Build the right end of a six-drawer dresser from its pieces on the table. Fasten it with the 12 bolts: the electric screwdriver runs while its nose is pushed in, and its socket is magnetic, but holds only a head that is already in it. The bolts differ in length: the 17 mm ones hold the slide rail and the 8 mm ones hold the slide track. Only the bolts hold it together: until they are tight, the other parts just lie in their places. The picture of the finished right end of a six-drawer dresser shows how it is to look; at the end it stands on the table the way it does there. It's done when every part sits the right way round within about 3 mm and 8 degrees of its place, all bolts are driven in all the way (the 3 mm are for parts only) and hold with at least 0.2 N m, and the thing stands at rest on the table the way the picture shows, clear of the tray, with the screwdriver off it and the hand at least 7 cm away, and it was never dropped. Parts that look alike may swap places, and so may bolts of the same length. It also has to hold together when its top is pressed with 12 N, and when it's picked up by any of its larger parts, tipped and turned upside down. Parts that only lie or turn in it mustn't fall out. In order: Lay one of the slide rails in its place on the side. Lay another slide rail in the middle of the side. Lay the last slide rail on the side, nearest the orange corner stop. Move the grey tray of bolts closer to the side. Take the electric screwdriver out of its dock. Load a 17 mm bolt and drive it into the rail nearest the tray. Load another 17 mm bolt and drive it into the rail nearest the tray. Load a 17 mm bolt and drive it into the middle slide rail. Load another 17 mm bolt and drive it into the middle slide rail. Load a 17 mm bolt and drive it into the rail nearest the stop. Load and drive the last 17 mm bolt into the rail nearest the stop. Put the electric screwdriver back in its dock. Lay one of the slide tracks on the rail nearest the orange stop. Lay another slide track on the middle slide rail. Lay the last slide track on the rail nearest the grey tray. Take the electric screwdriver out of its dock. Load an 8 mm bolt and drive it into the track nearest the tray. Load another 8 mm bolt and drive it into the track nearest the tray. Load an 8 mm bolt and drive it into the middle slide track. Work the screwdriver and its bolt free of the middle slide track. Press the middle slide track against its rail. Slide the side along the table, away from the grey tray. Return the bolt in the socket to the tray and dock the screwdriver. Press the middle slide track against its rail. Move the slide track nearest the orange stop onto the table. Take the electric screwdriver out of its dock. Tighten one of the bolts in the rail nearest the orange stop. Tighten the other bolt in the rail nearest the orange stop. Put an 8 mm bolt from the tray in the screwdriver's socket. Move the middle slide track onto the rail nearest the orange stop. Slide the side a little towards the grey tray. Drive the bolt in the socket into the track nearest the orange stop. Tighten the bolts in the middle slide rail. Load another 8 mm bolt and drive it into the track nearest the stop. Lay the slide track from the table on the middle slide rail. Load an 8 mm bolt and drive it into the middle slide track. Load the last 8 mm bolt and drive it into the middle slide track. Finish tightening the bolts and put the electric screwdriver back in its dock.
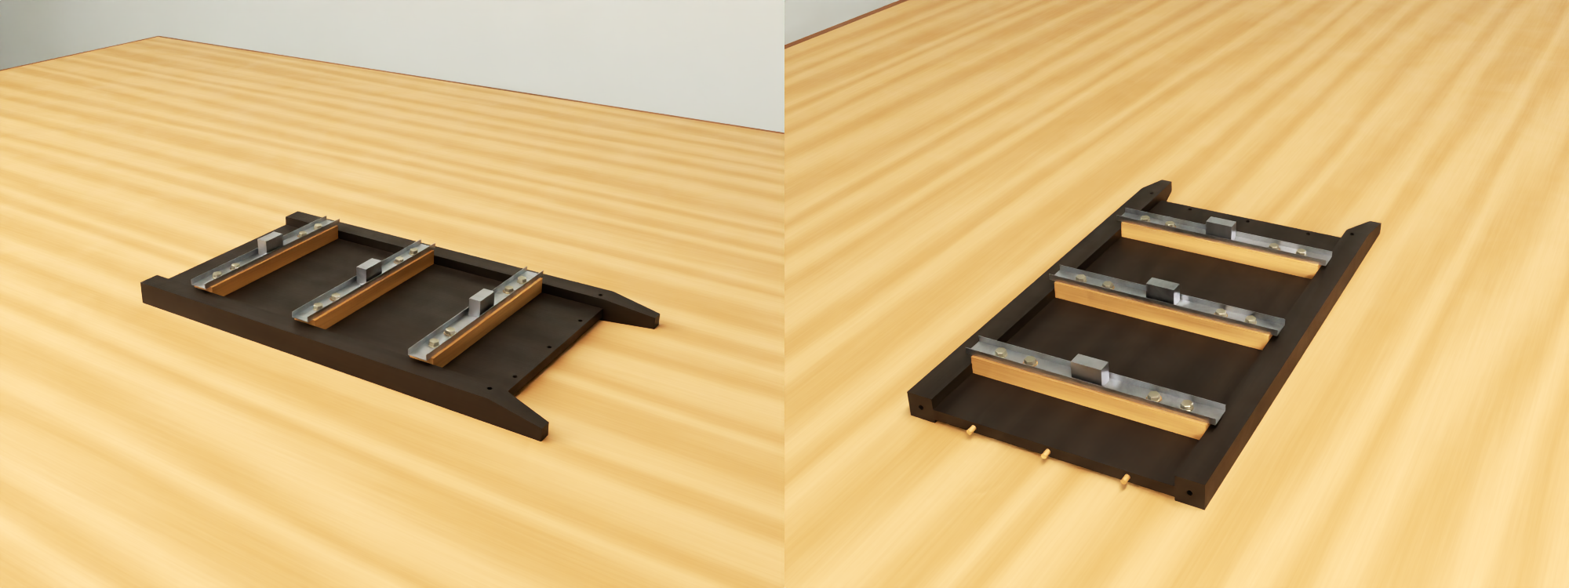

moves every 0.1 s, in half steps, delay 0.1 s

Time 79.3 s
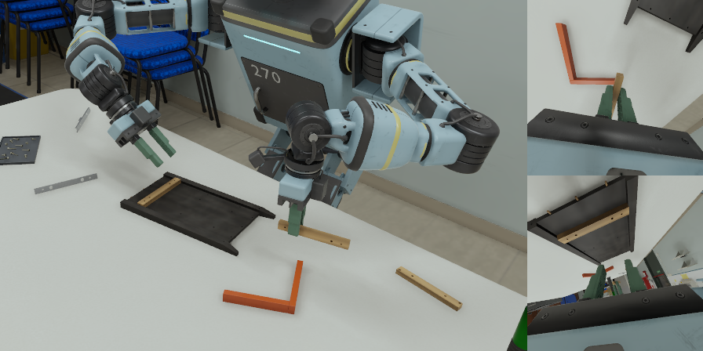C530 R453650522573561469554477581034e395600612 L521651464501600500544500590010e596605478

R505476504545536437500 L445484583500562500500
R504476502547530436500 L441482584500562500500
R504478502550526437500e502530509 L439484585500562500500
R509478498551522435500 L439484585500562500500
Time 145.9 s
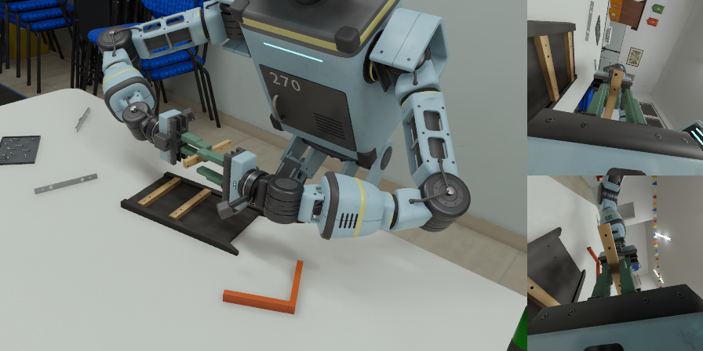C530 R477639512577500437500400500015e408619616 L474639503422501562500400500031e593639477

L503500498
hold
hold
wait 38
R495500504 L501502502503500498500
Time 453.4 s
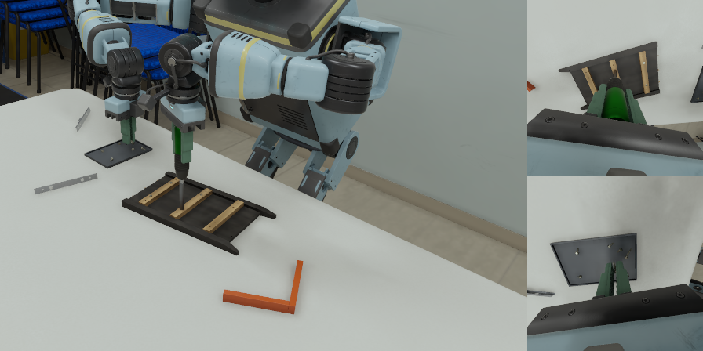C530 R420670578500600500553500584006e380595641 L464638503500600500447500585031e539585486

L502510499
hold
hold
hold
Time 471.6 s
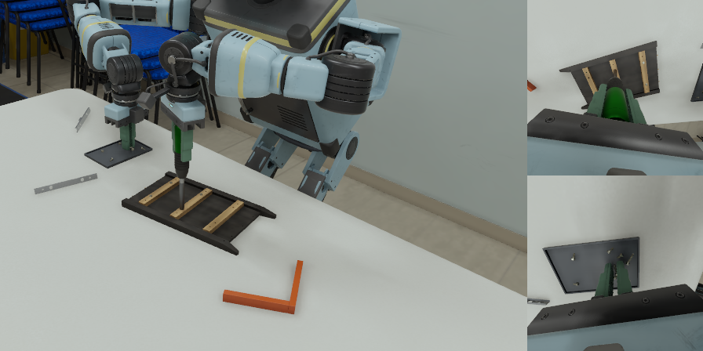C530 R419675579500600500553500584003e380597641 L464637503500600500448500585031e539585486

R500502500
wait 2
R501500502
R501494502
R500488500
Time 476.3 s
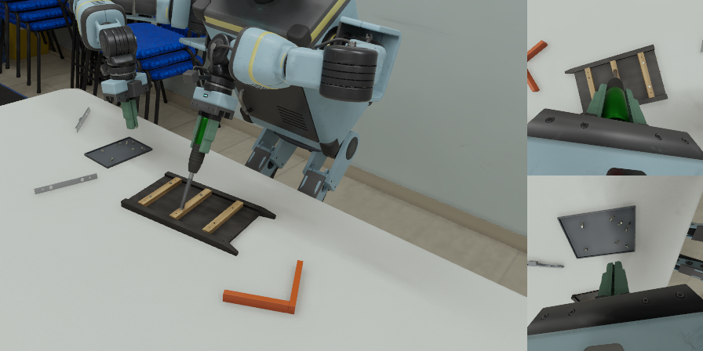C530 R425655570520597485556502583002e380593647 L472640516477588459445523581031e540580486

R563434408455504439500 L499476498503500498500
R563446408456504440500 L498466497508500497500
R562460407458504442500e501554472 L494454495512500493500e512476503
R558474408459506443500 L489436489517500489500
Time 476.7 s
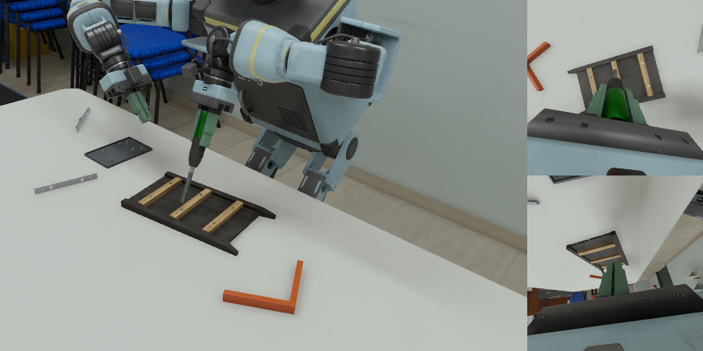C530 R439641551556570457559502581002e380599646 L472636516478590462446521581031e541578487

R557484410462504448500 L483420488523500487500
R560494414465502451500 L483406491526500485500
R561500415469502456500 L485398494528500484500
R560504424477504467500 L484400492528500484500e482464519
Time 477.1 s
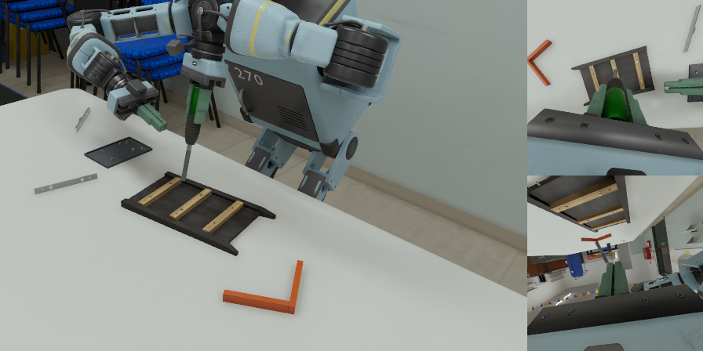C530 R452636532575530442561501579002e382618636 L469619514487597477447513584031e542572488

R561506432486502478500 L484408489526500485500
R555506447491500489500 L488432497521500488500
R543506461 L491462507514500492500
R526506478 L496484508508500497500
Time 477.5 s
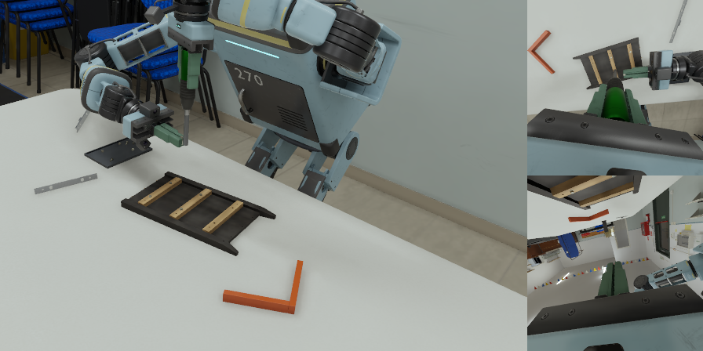C530 R464637517578509439562500579002e391634622 L466600513498600497448502585031e537566492

L498494504
hold
hold
hold
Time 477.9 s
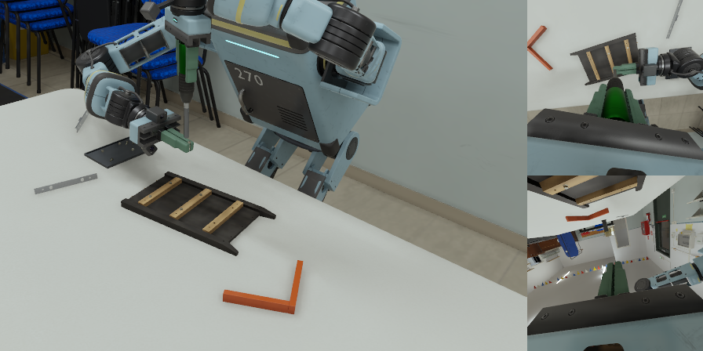C530 R467638514578509438562500579002e392635618 L465599514500600500448500586031e536566493

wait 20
L504500502
L507502502
L507504502
L505506504
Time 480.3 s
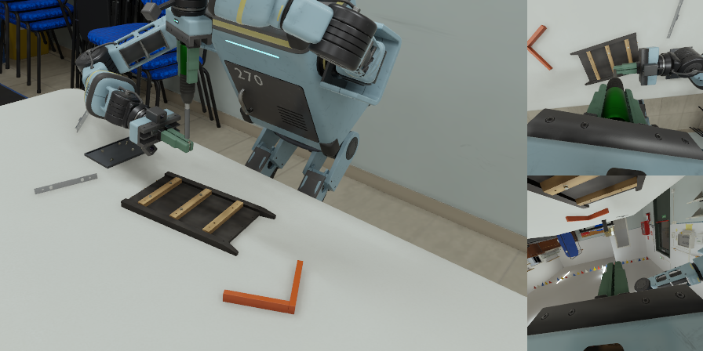C530 R467638514578509438562500579002e392635618 L466599514500600500448500585031e536566492

L504506502
L501504502
L500506500
L500508500
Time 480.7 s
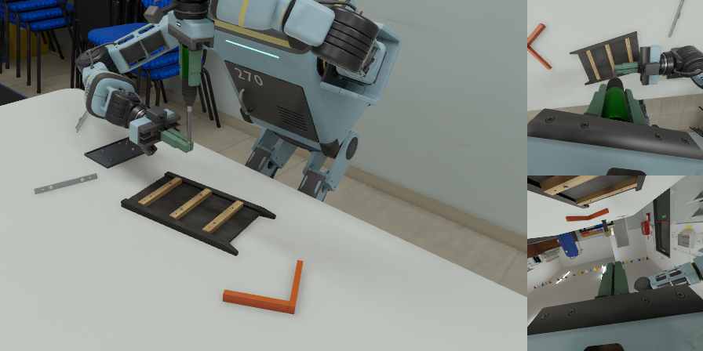C530 R467638514578509438562500579002e392635618 L466600514500600500448500585031e537567492

L500508500
R500496500 L500508500
L500510500
L501510502
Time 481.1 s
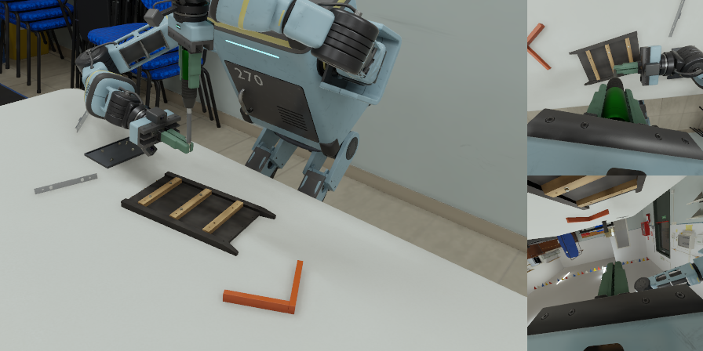C530 R467638514578510438562500579002e392634618 L466602514500600500448500585031e537568491

L501510502
L500510500
hold
hold
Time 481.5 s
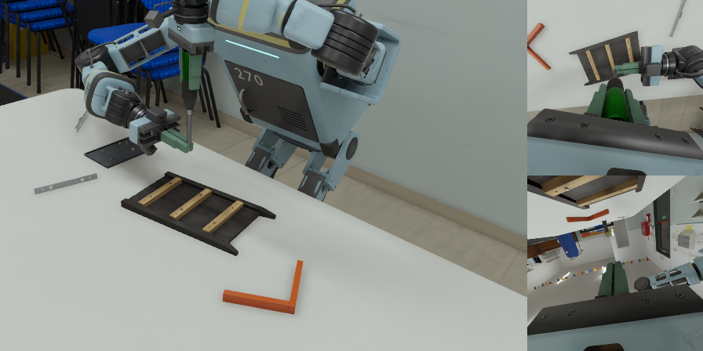C530 R467638514578509438562500579001e392634618 L466603514500600500448500585031e537568491

L500504500
R501496502499500498500 L500500500
L500496500
L500494500
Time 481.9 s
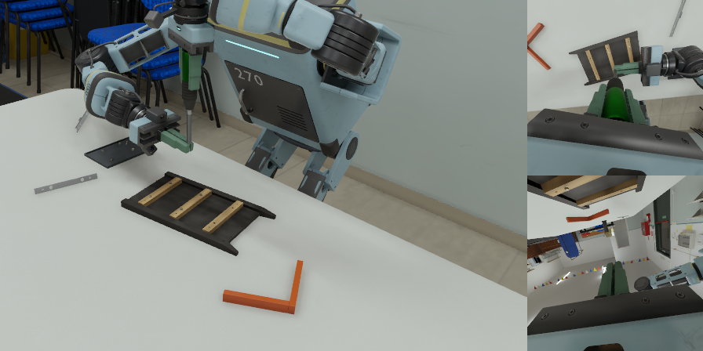C530 R467638514578509438562500578002e392634618 L466602514500600500448500585031e537568491

L499494498
hold
hold
L500498500
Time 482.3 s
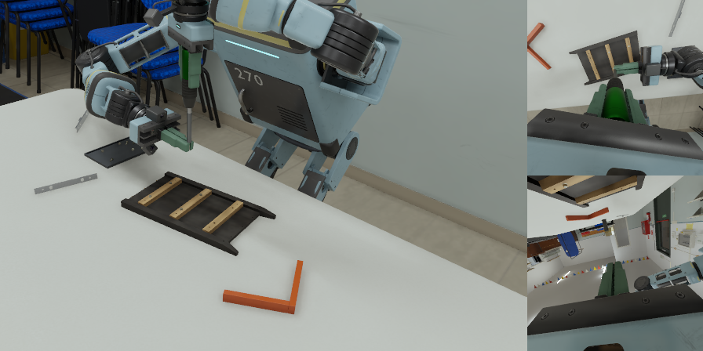C530 R467637514578508438562500578002e392635619 L466601514500600501448499585031e537568491

hold
hold
hold
hold
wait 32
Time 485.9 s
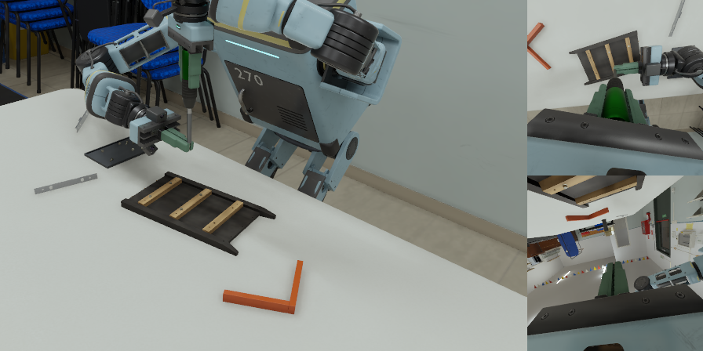C530 R467637514578508438562500578002e392635619 L466602514500600501448499585031e537568491

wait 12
R500502500500500500514
R500502500500500500507
hold
hold
hold
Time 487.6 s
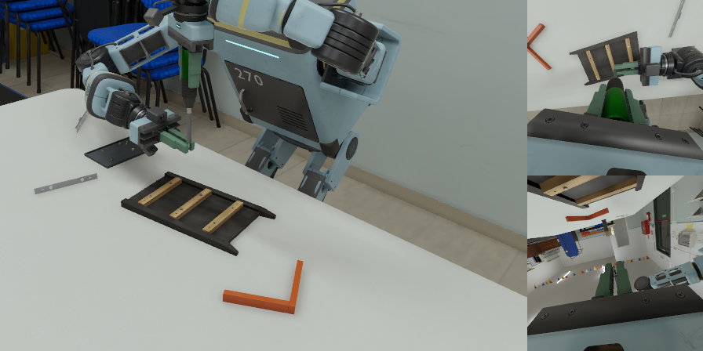C530 R467638514578508438562500578008e392635619 L466601514500600500448500585031e537568491

R489496509
R475494520
R458492540506500505500e471466545
R446492557515500509500 L501500502
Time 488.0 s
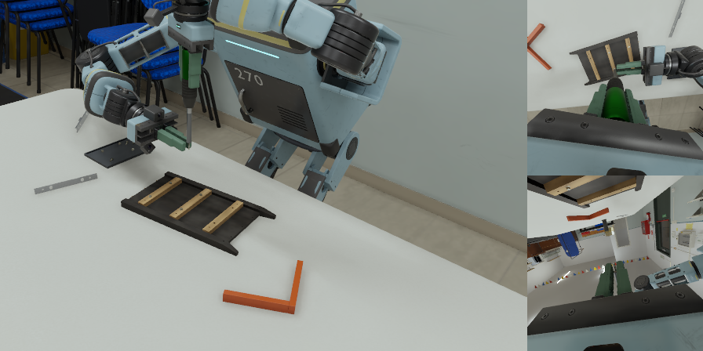C530 R464637516578508438562500578008e391635621 L466601514500600500448500585031e537568491

R441494571529502515500 L512508499
R444504581543504523500 L525522496
R448508586550508529500e468376560 L544538489e544516481
R449512588556510533500 L559552485
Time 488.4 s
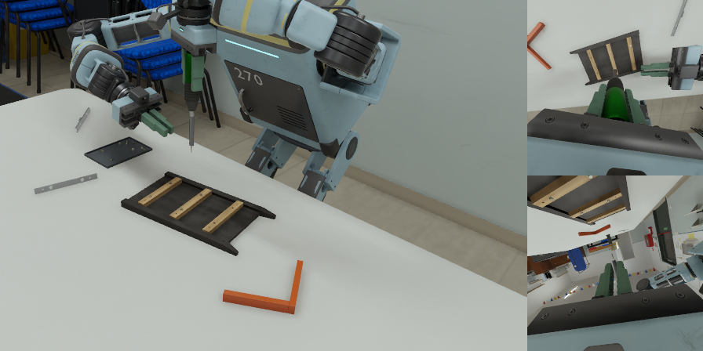C530 R452636531575529441564491576008e382616635 L469604514500600500448500586031e540569490

R447516589558514536500 L569558485
R446522590557516537500 L570560486499500498500
R448532590554518537500 L555548490
R450540592551518536500 L537534492
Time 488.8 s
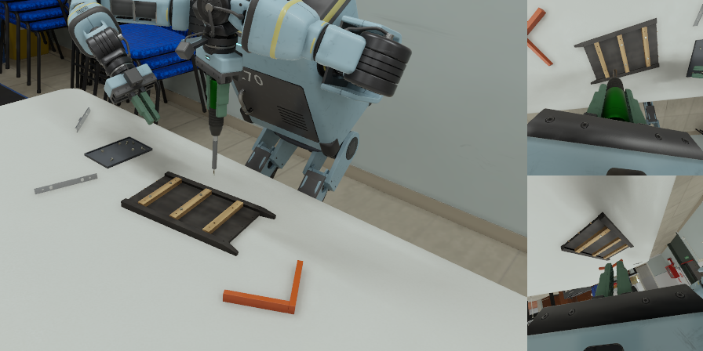C530 R441640550557568454575480563008e380595646 L483616511500600500448500585031e554576485

R448548590549520538500 L525524493
R449552588547520537500 L524522494
R449554588542520538500 L519522495
R449554588538520539500 L513522497e516506498
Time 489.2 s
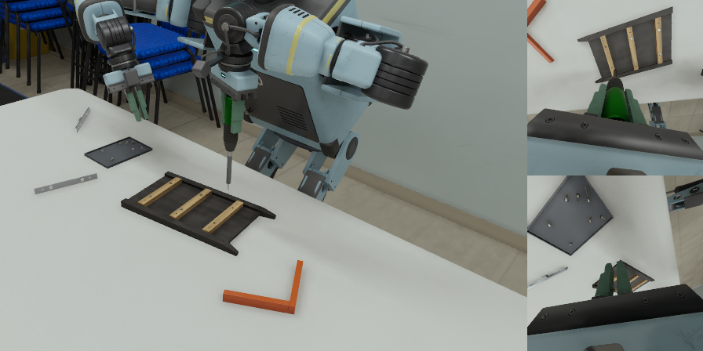C530 R430649569530592476588483544008e381589651 L489623509500600500448501586031e561580484

R455556575533520536500 L507520499
R464556558529516531500 L503518498
R478554534519510521500 L502518496
R491544512 L503514498
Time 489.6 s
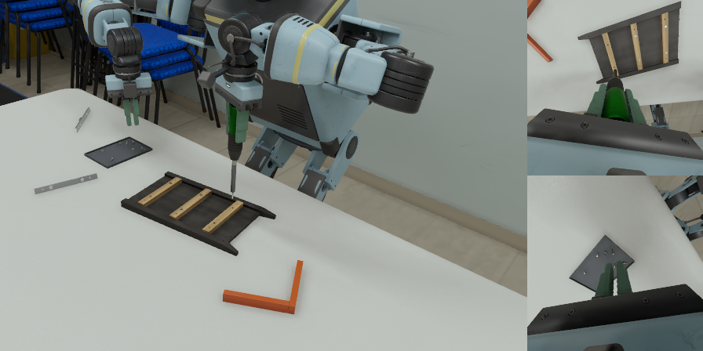C530 R421661585504600497596497528008e381589651 L491628509500600499448501586031e563582483

R500528503
L500500500
R500502500
hold
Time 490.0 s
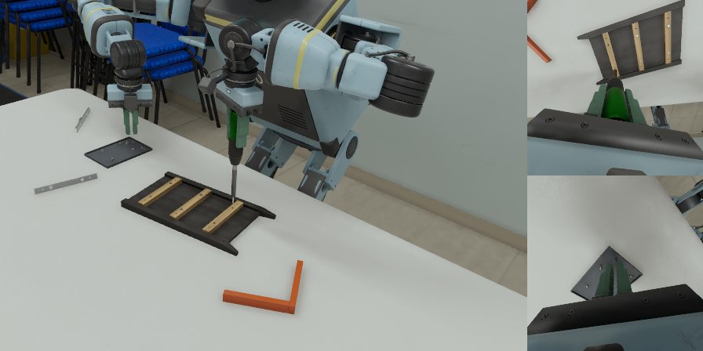C530 R420668587500600500596500526008e380591649 L492630508500600500448501586031e564583483

hold
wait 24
L501502502
L503506500
L503510500
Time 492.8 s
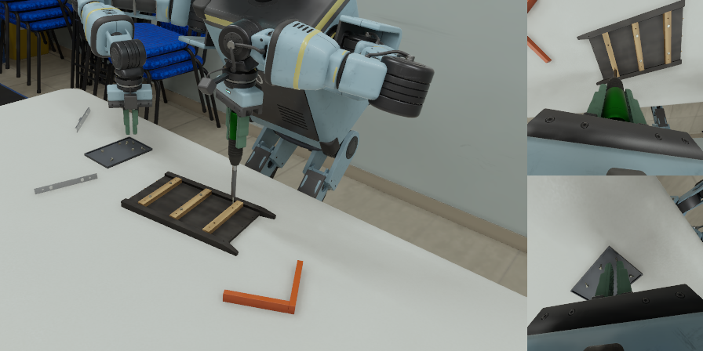C530 R420668587500600500596500526008e380591649 L492630508500600500448501586031e564583483

L501510502
L498510501
L498508501
L500508500
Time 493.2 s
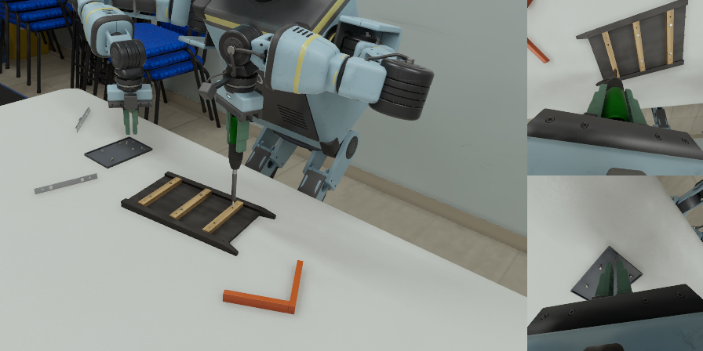C530 R420668587500600500596500526008e380591649 L492633508500600500448501586031e564584483

L500508500
L500508500
L498508501
L500510503
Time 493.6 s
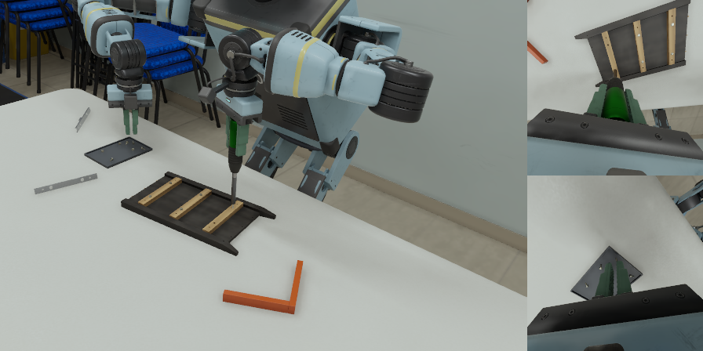C530 R420668587500600500596500526008e380591649 L492635508500600500448501586031e564586482

L501510502
L500498500
hold
hold
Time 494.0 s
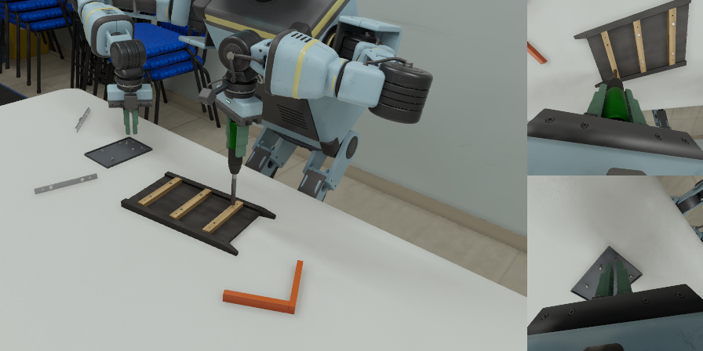C530 R420668587500600500596500526008e380591649 L492635509500600499448501586031e564586482

hold
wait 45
R502502499500498500504
R505508491500486500500
R509516483500474500500
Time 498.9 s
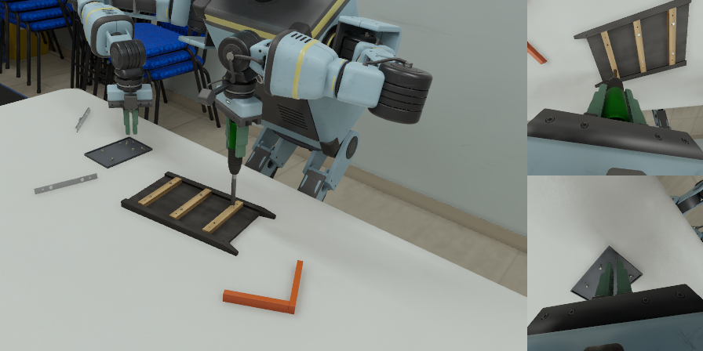C530 R420668587500600500596500527008e380591649 L492636509500600500448501586031e564586482

R511520481500472500500
R510522487502476499500
R505522494500486500500
R500518497
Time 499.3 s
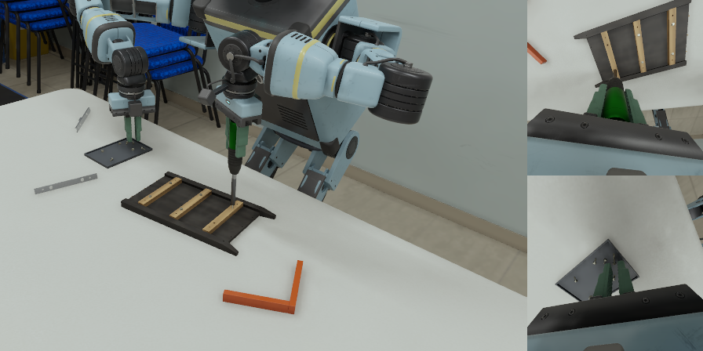C530 R422672583500600501590500544012e380593643 L492636508500600500448500586031e564586482

R498510501500500500500
hold
hold
R498504501500500500488
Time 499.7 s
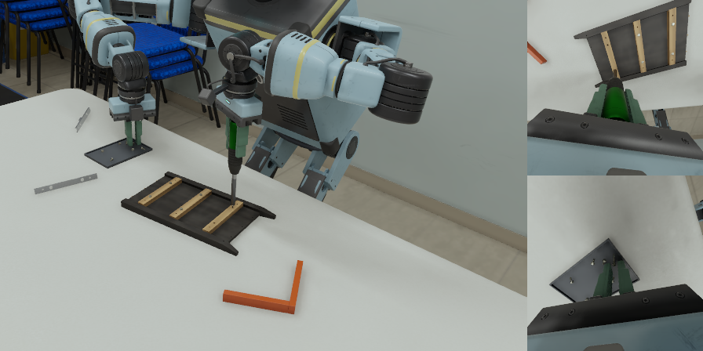C530 R422674583500600500589500546012e380594642 L492636509500600500448500586031e564586482

hold
hold
hold
hold
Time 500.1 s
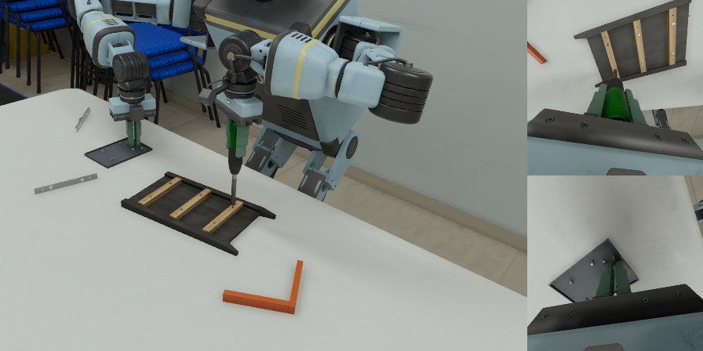C530 R422674583500600501589500546006e380594642 L492636509500600500448501586031e564586482

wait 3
R500502500
R498492497
R497484492
R488486479
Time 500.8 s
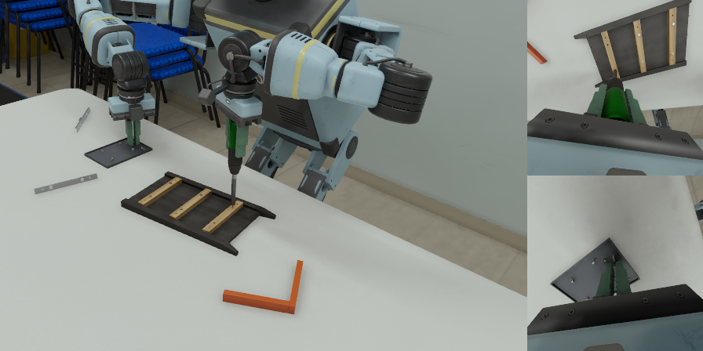C530 R422673582500600500589500546006e380594642 L492636509500600500448501586031e564586482

R480492465e502488476
R474496460
R475500461
R485510474
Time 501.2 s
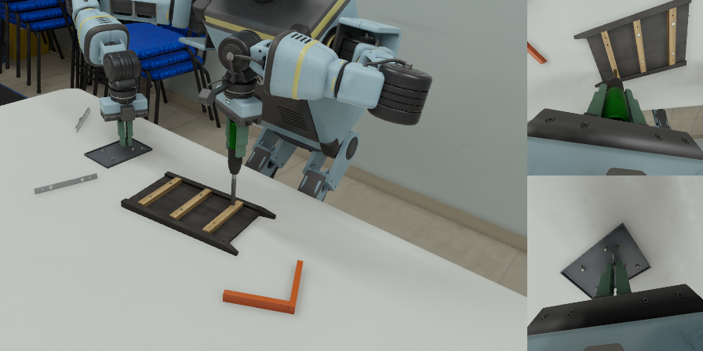C530 R417671575500600501589500546006e380592639 L492636508500600500448501586031e564587482

R494518489
R498516497
R497510500500500500514
R500506500500500500506
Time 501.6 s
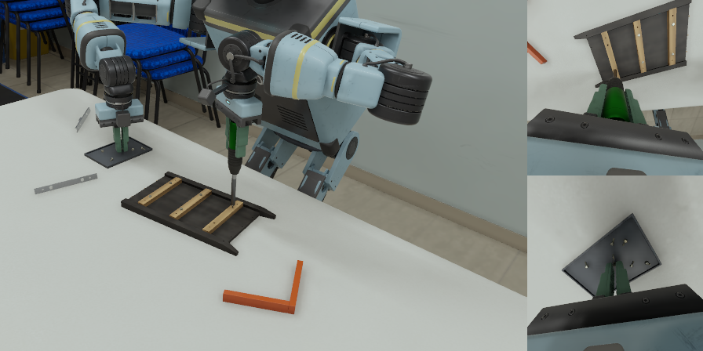C530 R416674573500600501589500546006e380593636 L492636508500600499448501586031e564587482

hold
hold
R500500500
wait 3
R498498501500500500497
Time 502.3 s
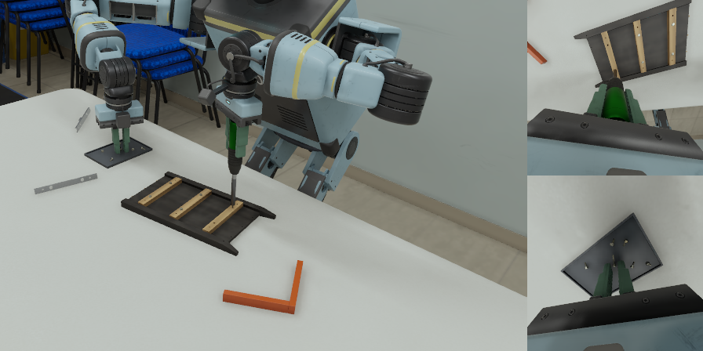C530 R416675573500600501589500546012e380594636 L492636508500600499448501586031e564587482

R498484504500504500500
R497468510500510500500
R493464518500522500500
R491472525500530500500
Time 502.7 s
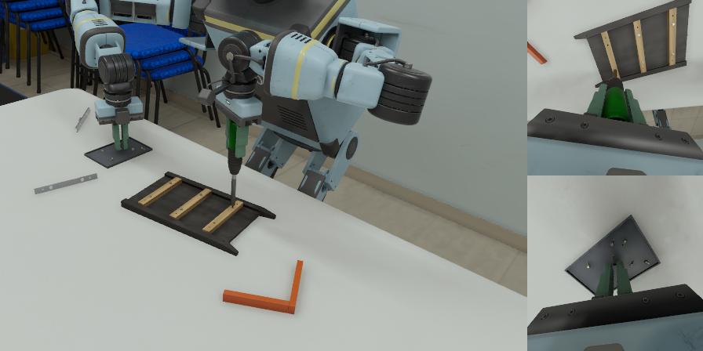C530 R415671574500600501590500543008e380592638 L492636508500600499448501586031e564587482

R493484518500520500500
hold
hold
hold
